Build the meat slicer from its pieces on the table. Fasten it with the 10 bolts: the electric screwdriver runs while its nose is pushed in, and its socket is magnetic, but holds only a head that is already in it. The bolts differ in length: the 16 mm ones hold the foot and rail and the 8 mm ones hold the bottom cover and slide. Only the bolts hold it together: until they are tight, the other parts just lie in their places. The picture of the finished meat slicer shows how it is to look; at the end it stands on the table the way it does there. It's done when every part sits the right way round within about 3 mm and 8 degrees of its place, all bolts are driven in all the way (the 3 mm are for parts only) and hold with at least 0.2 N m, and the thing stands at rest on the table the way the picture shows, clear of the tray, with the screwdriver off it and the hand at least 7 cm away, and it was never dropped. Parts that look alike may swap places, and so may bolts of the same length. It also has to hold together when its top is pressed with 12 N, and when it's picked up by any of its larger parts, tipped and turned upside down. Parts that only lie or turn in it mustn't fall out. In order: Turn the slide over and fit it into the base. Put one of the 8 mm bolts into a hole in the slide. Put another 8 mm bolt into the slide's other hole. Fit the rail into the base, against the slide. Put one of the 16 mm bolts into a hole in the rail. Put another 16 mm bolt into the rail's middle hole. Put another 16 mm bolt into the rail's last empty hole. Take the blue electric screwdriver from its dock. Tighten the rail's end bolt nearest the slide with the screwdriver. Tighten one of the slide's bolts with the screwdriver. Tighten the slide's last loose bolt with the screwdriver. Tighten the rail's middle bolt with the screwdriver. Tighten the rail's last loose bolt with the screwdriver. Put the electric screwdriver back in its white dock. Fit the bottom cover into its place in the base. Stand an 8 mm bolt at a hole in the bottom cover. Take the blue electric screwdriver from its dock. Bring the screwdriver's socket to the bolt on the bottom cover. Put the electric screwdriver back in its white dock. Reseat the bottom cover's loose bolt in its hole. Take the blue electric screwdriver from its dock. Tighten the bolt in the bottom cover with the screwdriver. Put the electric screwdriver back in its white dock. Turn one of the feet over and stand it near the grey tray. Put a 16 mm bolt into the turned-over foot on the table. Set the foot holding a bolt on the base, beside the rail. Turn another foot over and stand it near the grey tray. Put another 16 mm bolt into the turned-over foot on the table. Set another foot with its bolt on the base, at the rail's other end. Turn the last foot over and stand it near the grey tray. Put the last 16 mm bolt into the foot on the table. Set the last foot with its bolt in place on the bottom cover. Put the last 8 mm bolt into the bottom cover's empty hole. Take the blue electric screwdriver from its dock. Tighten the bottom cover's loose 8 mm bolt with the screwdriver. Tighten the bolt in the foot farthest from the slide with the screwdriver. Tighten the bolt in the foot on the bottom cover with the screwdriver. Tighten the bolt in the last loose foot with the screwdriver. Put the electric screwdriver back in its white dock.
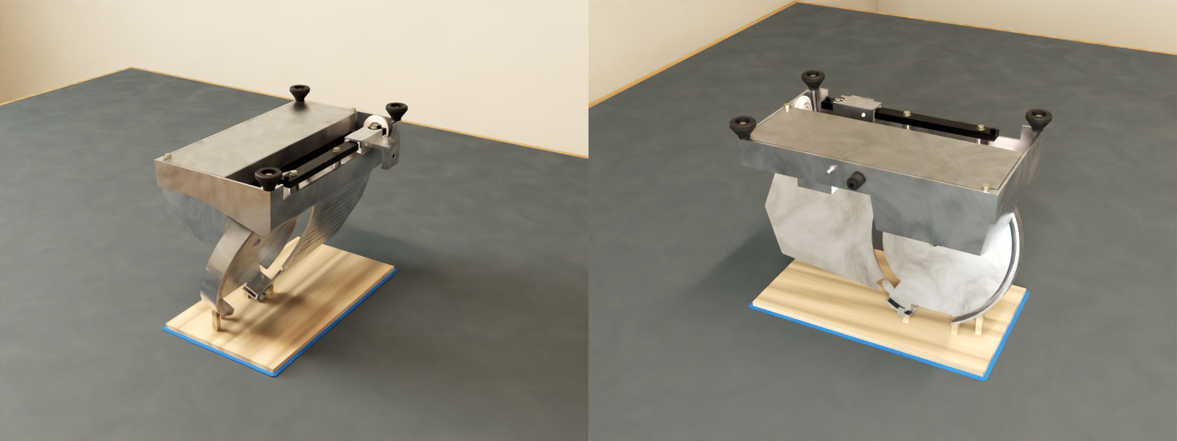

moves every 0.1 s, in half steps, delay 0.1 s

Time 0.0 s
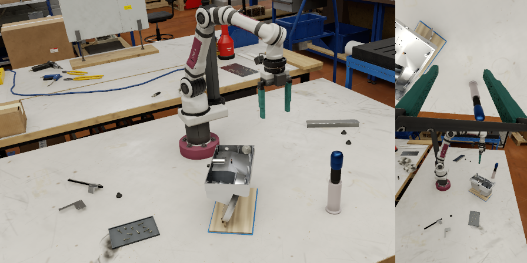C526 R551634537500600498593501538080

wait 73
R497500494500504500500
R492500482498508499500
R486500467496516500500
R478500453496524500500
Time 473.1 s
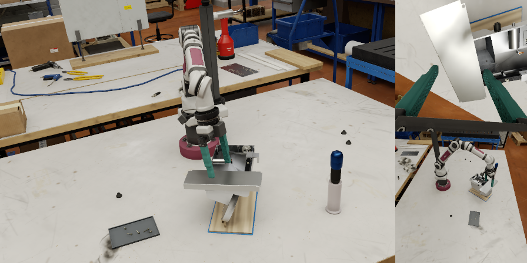C526 R503652490514598487560502580080

R501502498508534498500
R500502500508534498500
R500500500505536498500
R501500498505536498500
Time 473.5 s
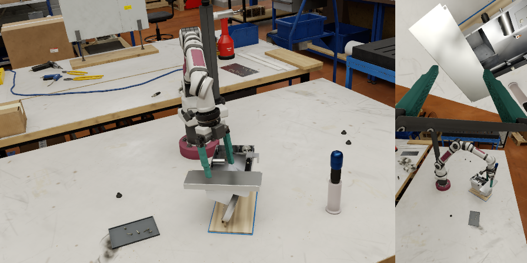C526 R503652489512599489579498561080

R501500498506536497500
R500502500506536497500
R500502500505536498500
R502500501505534498500
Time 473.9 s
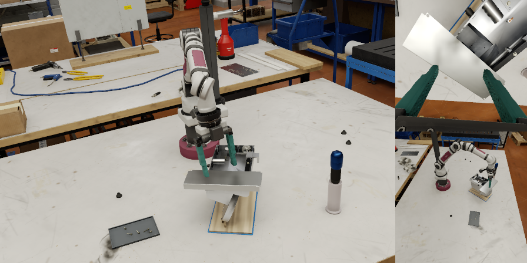C526 R503652489511599490591494540080

R502500501505534498500
R501500498507536499500
R501500498507536499500
R500502500504536500500
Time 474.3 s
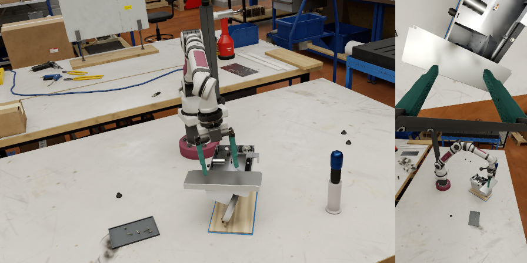C526 R503652489509599492599492511080

R502502501504536500500
R503500499505536498500
R501500498505536498500
R500500500504534500500
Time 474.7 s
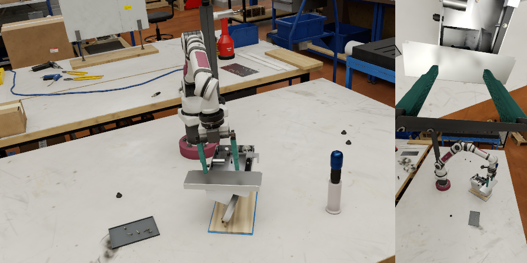C526 R503653489507600494598492483080

R500502500504534500500
R500502500504536500500
R500500500504536500500
R501500498504536500500
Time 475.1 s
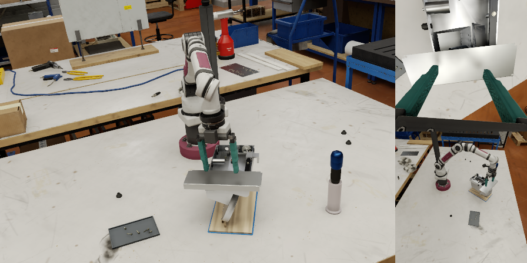C526 R502653489505600495590493457080

R501500498504536500500
R500502500503536499500
R500500500503536499500
R500500500504536500500
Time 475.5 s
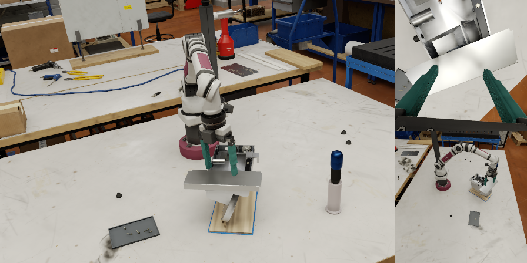C526 R502653489504600496577494436080

R500500500504536502500
R500500500504536502500
R500500500504536502500
R501502498504536502500
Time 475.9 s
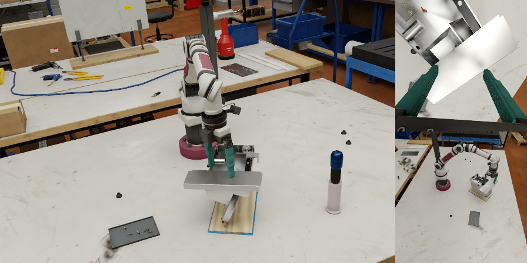C526 R502653490502600499554498416080

R501500498502536501500
R500500500502536501500
R502500501504536502500
R502500501504536502500
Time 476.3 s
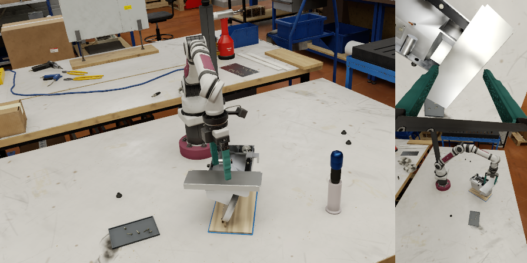C526 R502653490501600500528500404080

R501500498502536501500
R501502498502536501500
R502502501504536502500
R502500501502534501500
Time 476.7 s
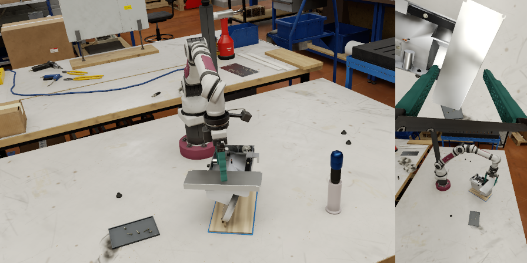C526 R503653490500600502505502400080

R500500500501530503500
R500500500501524503500
R501500498502516501500
R500500500500508500500
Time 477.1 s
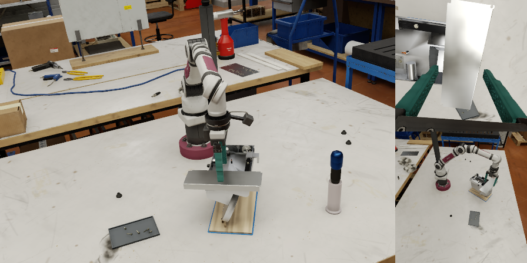C526 R503653491499600503484503401080

R500500500500504500500
R500500500
hold
hold
hold
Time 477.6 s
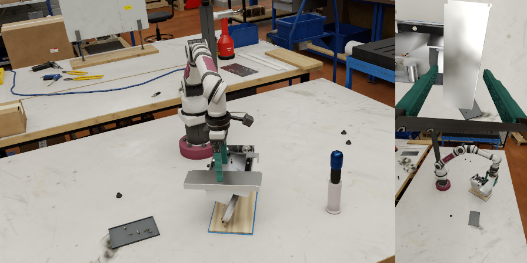C526 R503653491499600503481503402080

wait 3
R500502500
R500508500
R500514500
R502518501
R502518501
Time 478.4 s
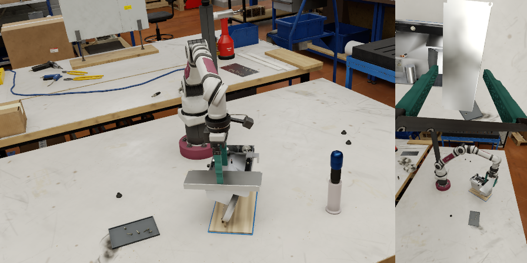C526 R503656491499600503481503402080

R500518500
R500514500
R500510500
R501506498
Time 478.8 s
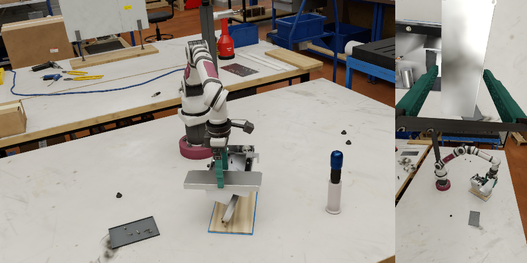C526 R503659491499600503481503402080

hold
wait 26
R500500500500500500497
hold
hold
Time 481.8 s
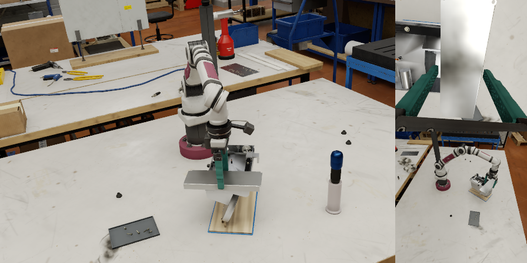C526 R503660491499600503481503402079

R500500500500500500497
hold
R500500500500500500497
hold
hold
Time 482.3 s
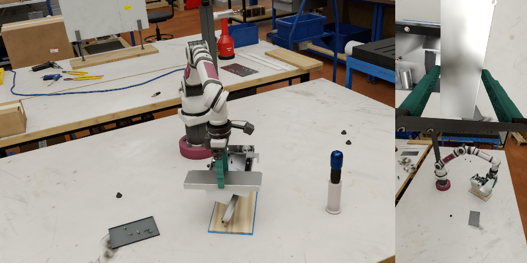C526 R503660491499600503481503402073

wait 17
R500496500
R500490500
R500482500
R501474503500498500500
R501470503500494500500
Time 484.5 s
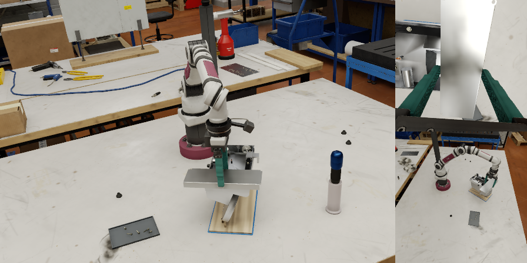C526 R503658491499600503481503402073

R501472503500486500500
R502478505498480499500
R502484508498474499500
R502488508497468501500
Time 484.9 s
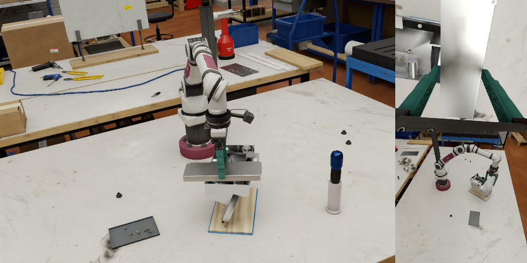C526 R503651492499600502493502400073

R502490508497464501500
R502490508497464501500
R502490508497464501500
R503488506497464501500
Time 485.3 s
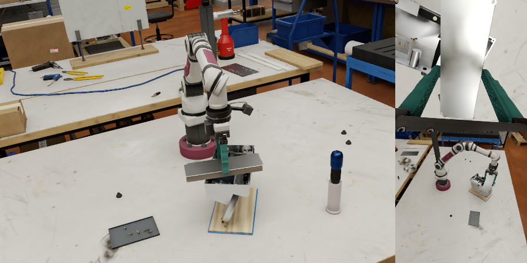C526 R504650493498600500516500401073

R503488506497466501500
R503486506495466502500
R502488508495464502500
R502490508497464501500
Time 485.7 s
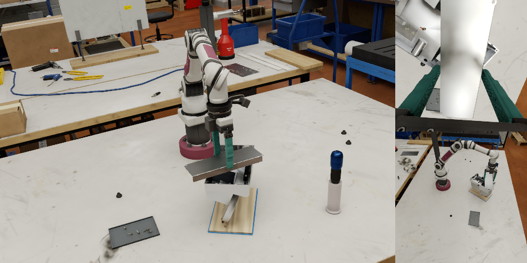C526 R504647494498600495545497411073

R501492510499464502500
R501492510498466504500
R502494513498466504500
R501498514499464502500
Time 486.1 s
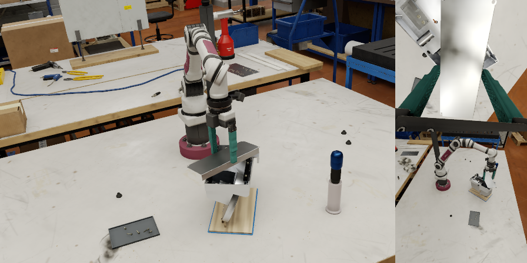C526 R505645496498600493567496426073

R499502518501464503500
R500504521501466503500
R501508523503464504500
R498512529505464503500
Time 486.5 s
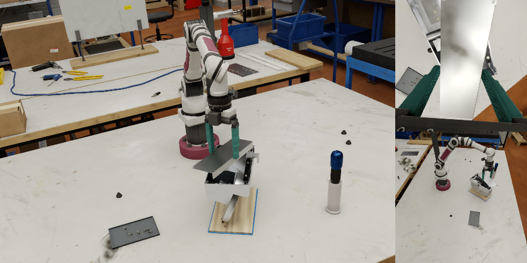C526 R505645499498600492583497444073

R497516530505466503500
R498520533507468504500
R501520530509470505500
R503520527510476508500
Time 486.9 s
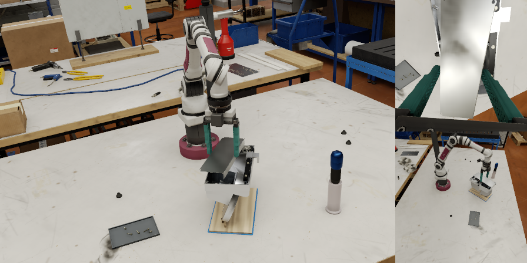C526 R505649506497600496596502470073

R505516521508484507500
R504510514504492505500
R503504506503498504500
R502500501501500503500
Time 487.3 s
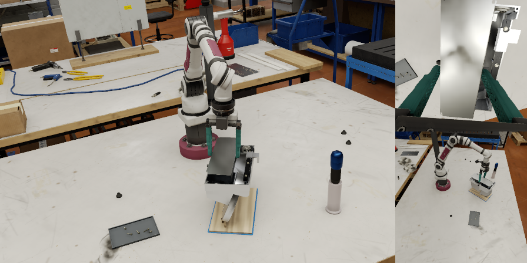C526 R506652510493600500598507481073

R500500500
hold
hold
hold
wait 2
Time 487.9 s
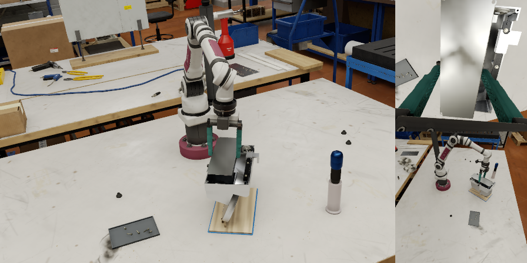C526 R506653510492600500598508481073

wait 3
R500500500
R500504500
R500508500
R500514500
R500518500
R500520500
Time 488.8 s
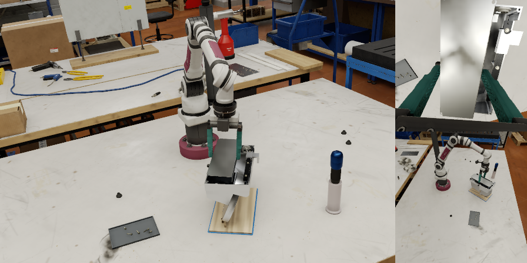C526 R506655510492600500598508481073

R500518500
R499514497
R497510496
R497506496
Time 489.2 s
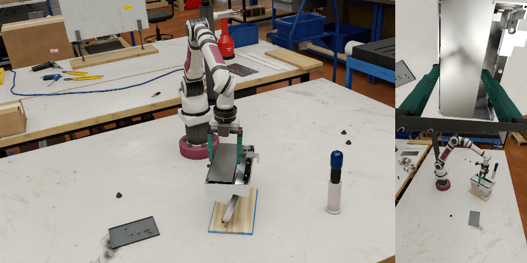C526 R506659509492600500598508481073

R496502498
R498500499
hold
hold
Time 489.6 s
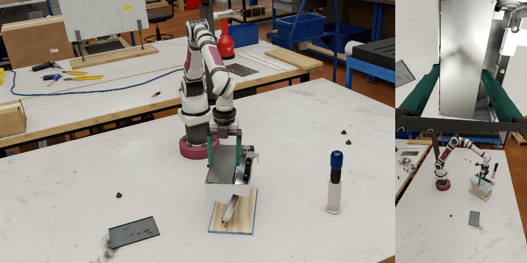C526 R505659509492600500598508481073

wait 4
R499502497498500499507
hold
R499502497500500500500
R500502500
hold
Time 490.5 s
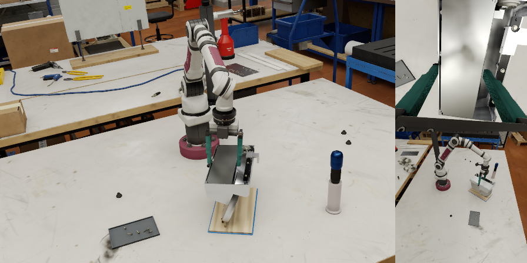C526 R505659509492600500598508481080

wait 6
R499500502
R497500501
R496500500
R495500502
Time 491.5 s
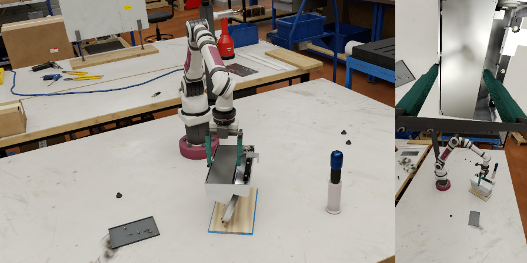C526 R505659509492600500598508481080

R495500502
R495498502
hold
R497500501
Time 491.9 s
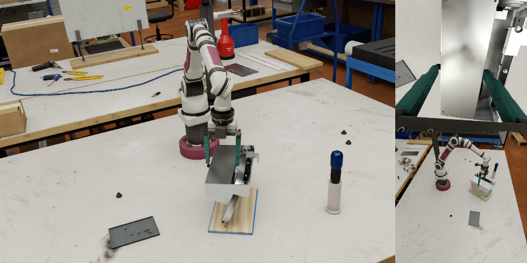C526 R504659509492600500598508481080

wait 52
R498498499
R500498500
R500492500
R500484500
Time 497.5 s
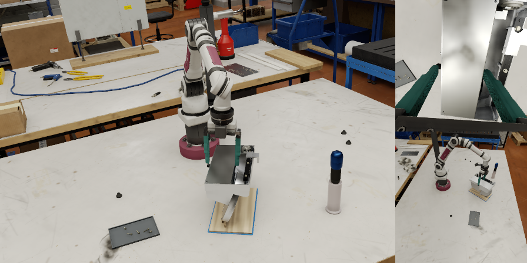C526 R504659509492600500598508481080

R499472497
R497464496498504499500
R491464491496510498500
R483468481496516498500
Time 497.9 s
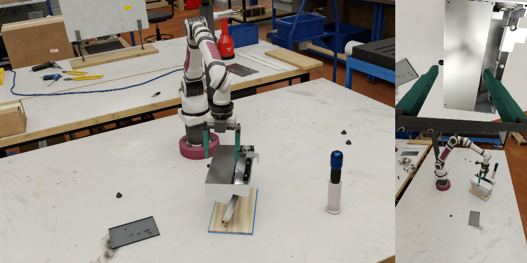C526 R504652509493600499597507479080

R477478471495524497500
R473490467493532496500
R468496462491534495500
R467498464491534495460
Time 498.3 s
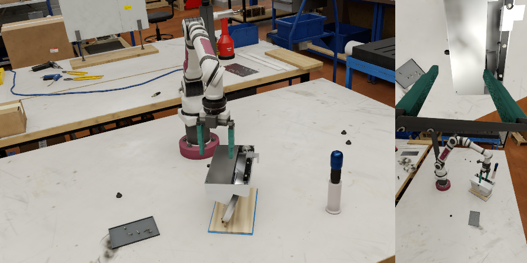C526 R499648503495600497593504463080

R467500465491536495460
R464500466491536495460
R462504470493536496463
R461504472493536496500
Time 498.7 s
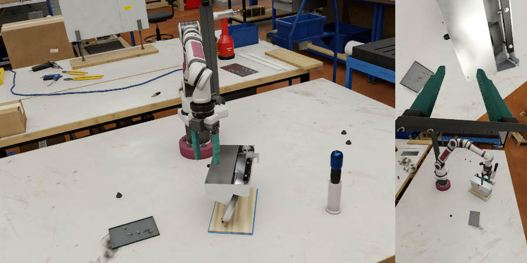C526 R491648496497600492580497439048

R458506472493536496500
R457508474494536494500
R457510479496536495500
R456510480496536495500
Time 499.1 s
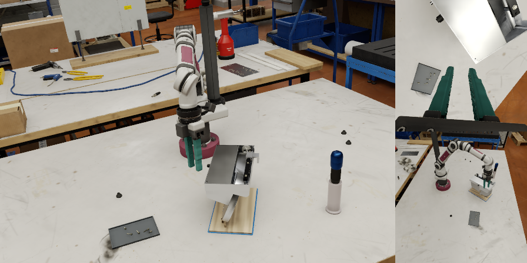C526 R481650490499599488557491418026

R455512482496536495500
R454514484496536495500
R453516486496536495500
R453516490498538495500
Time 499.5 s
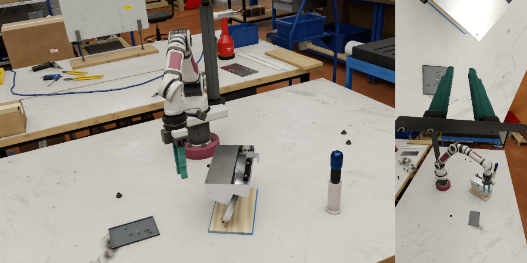C526 R471653486500599486532487406026

R454518493498536495500
R454520493498536495500
R453524494498536495500
R453524499500536496500
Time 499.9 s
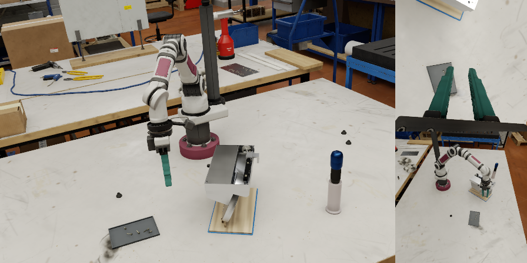C526 R461657485500599486504486401026

R452524501501538494500
R452528501501536494500
R452530503501536494500
R453530506501536494500
